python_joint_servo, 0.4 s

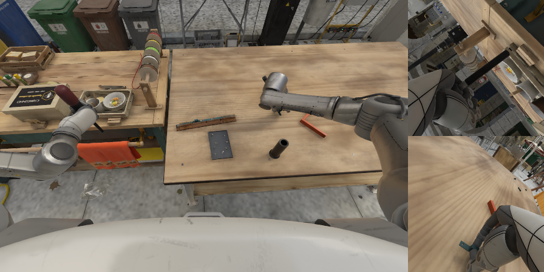R joints 54 48 -79 82 44 -89 134, 682 -388 26, 0 0 -100, 18 -98 0, 0, tips 18 41 122, 19 61 124, 7 48 69, -11 45 62. L joints 62 90 -122 127 -49 -77 51, 520 458 238, 69 71 -9, -71 70 11, 0, tips 23 -67 113, 22 -45 69, 6 -43 69, -11 -40 64. Torso joints 757. Base. Head 0 58. Camera 124 1 681, 53 0 -85, 0 -100 0
right.servo_j([0.947, 0.832, -1.386, 1.426, 0.767, -1.554, 2.346])
right.gripper.move(0.000)
right.move_thumb(0.018, 0.041, 0.122)
right.move_index(0.019, 0.061, 0.124)
right.move_middle(0.007, 0.048, 0.069)
right.move_ring(-0.011, 0.045, 0.062)
left.servo_j([1.076, 1.564, -2.137, 2.219, -0.847, -1.352, 0.887])
left.gripper.move(0.000)
left.move_thumb(0.023, -0.067, 0.113)
left.move_index(0.022, -0.045, 0.069)
left.move_middle(0.006, -0.043, 0.069)
left.move_ring(-0.011, -0.040, 0.064)
torso.move(0.757)
base.move(0.000, 0.000, 0.000)
head.move(0.000, 1.013)

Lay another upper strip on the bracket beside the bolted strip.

right.servo_j([0.952, 0.841, -1.382, 1.444, 0.768, -1.563, 2.340])
right.move_thumb(0.018, 0.045, 0.121)
right.move_index(0.019, 0.057, 0.122)
right.move_middle(0.007, 0.048, 0.070)
left.servo_j([1.078, 1.567, -2.137, 2.223, -0.844, -1.346, 0.889])
left.move_thumb(0.024, -0.070, 0.112)
left.move_index(0.022, -0.046, 0.066)
left.move_middle(0.007, -0.051, 0.065)
left.move_ring(-0.012, -0.047, 0.056)
